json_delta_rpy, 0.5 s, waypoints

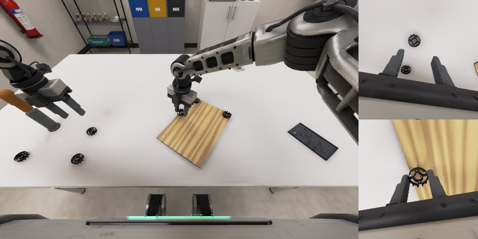R 481 -10 45, 0 1 -100, -59 -81 0, 37. L 400 387 124, 0 -14 -99, 8 -99 14, 56. Base. Head 0 52. Camera 115 0 451, 62 0 -79, 0 -100 0

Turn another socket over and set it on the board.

{"right": {"position": {"x": -0.1, "y": -0.5, "z": -3.9}, "rotation": {"roll": -0.2, "pitch": -0.1, "yaw": 0.2}, "grip": 0.25}, "left": {"position": {"x": -0.1, "y": 32.3, "z": -12.3}, "rotation": {"roll": 8.1, "pitch": 0.1, "yaw": -4.4}}, "base": {"forward": -0.2, "left": 0.0, "turn_left": 0.0}, "head": {"pan": 0.1, "tilt": -0.1}}
